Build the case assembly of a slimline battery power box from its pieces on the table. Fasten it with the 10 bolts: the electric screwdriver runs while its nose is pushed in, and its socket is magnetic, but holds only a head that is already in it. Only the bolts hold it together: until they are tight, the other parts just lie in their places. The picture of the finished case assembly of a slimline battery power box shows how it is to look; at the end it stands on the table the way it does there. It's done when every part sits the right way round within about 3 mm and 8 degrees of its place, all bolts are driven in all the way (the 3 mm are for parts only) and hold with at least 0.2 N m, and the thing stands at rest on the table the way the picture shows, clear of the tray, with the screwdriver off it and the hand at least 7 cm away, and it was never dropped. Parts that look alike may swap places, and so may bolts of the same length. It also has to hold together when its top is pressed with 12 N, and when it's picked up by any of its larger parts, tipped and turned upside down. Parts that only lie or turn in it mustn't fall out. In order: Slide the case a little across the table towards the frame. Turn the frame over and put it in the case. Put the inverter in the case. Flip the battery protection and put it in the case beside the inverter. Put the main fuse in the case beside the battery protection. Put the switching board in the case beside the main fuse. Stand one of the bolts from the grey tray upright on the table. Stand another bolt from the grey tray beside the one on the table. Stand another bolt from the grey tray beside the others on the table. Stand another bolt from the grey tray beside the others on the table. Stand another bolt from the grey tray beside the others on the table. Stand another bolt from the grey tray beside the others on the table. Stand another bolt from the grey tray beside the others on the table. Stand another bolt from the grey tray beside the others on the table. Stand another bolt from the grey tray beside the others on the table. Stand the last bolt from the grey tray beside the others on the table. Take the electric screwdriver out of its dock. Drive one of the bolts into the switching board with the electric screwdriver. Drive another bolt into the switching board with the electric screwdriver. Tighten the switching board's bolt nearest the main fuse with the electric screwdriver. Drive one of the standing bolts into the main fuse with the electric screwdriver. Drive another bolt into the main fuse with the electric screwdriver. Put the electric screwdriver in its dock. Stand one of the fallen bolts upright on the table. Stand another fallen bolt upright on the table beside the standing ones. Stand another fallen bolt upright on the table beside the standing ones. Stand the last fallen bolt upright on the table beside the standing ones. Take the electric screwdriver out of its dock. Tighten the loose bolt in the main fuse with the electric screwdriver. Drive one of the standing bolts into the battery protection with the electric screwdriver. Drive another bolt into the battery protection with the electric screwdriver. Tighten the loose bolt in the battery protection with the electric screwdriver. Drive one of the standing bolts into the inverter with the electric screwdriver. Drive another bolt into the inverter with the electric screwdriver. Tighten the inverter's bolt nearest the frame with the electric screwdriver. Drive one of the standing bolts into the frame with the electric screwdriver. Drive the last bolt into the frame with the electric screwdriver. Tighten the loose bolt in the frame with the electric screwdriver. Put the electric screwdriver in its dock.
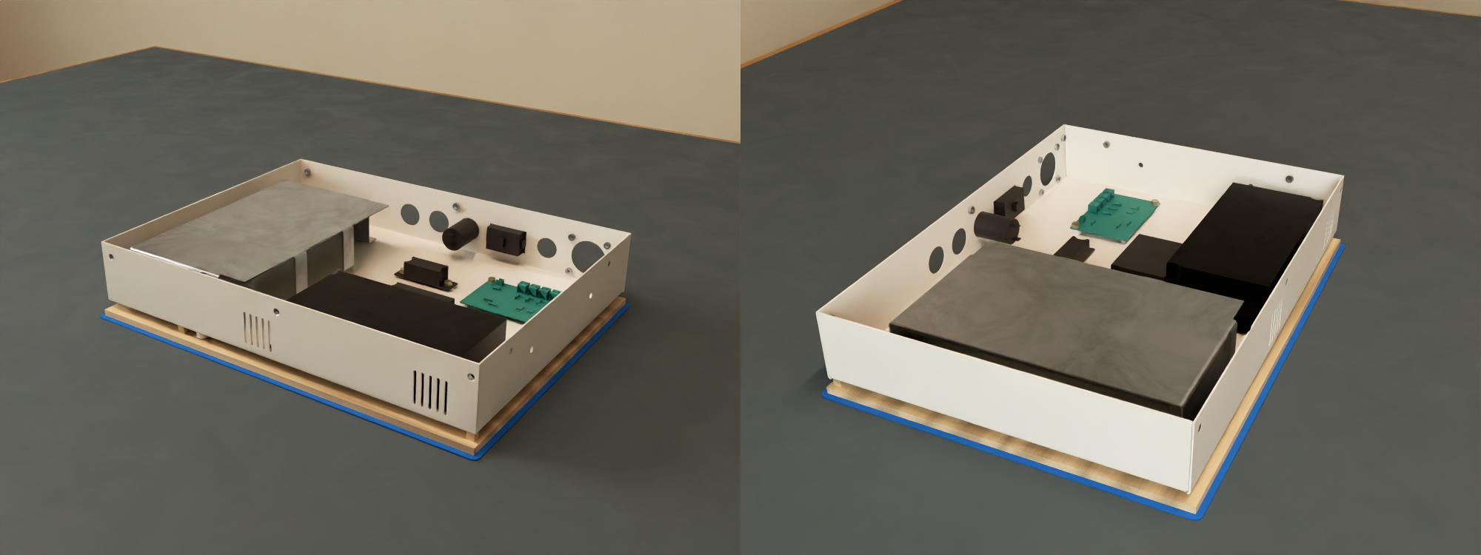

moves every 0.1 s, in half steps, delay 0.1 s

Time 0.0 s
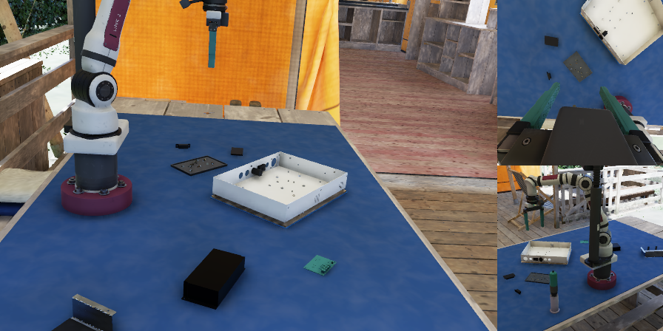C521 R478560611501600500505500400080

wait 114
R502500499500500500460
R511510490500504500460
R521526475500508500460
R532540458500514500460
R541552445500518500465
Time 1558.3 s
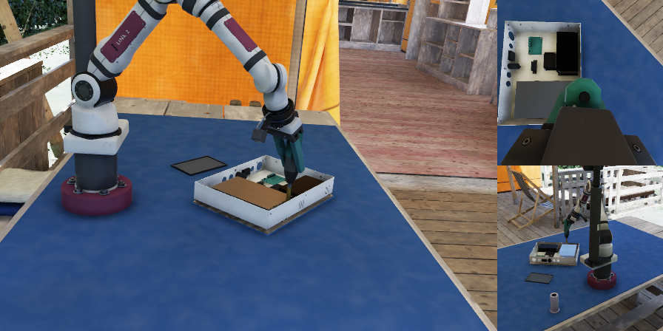C521 R536604531531588535574500432034

hold
hold
hold
hold
R497498499
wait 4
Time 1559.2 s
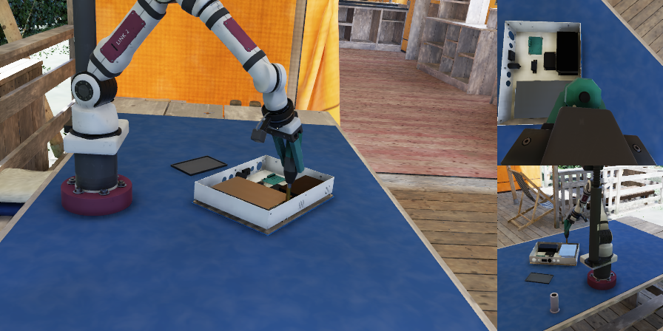C521 R535604531531588534574500432034

hold
hold
hold
hold
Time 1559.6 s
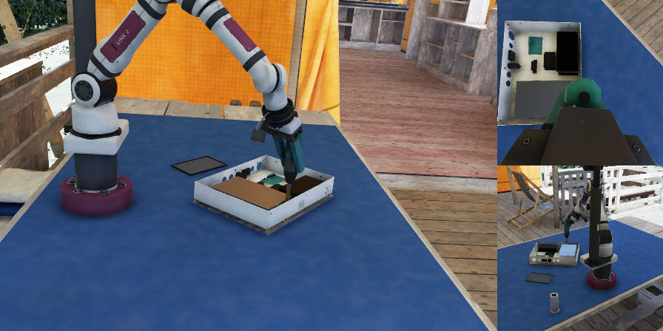C521 R535604531531588534574500432034

hold
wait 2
R500500500
R500502500
R500502500
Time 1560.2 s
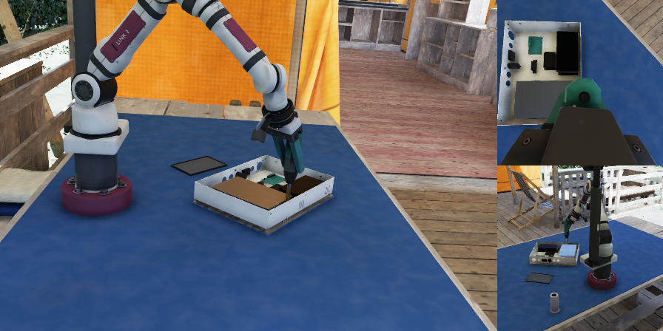C521 R535605531531588535574500432034

hold
R500500500
hold
hold
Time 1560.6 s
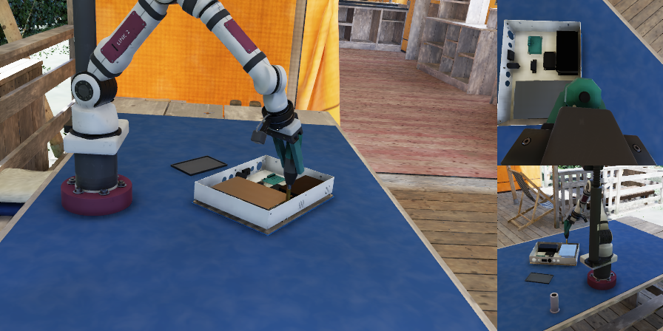C521 R535605531531588535574500432034

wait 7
R499500498
R498500496
hold
R499500498
hold
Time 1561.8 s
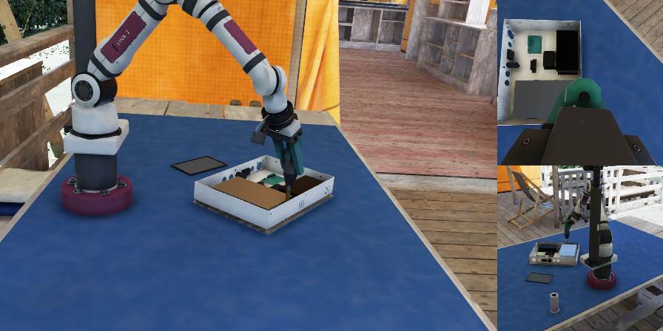C521 R535606530531588535574500432034

R500500500
R500500500
hold
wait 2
R501500502
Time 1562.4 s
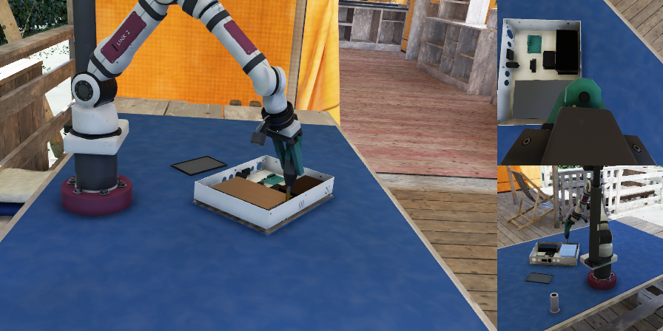C521 R535606530531588535574500432034

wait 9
R500498500
hold
R501500502
hold
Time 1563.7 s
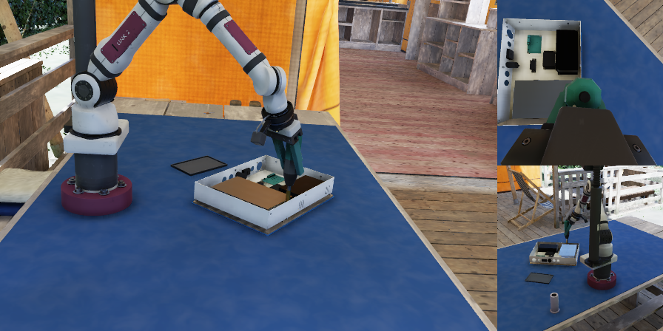C521 R535606530531589534574500432034

R503500501
hold
R500500500
R497500499
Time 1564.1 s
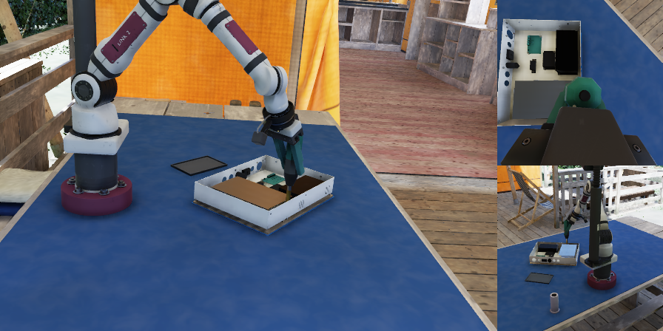C521 R536606531531589534574501432034

hold
hold
hold
hold
